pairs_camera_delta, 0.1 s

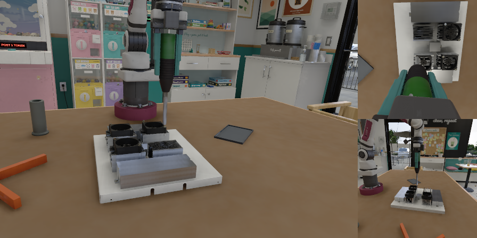R -31 -122 618, -5 95 30, -97 2 -25, 37. Camera 298, 5 -95 -30

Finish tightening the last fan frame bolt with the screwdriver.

position x=-1 y=-13 z=-4 rotation rx=+0.0 ry=-0.1 rz=+0.1 grip=-10
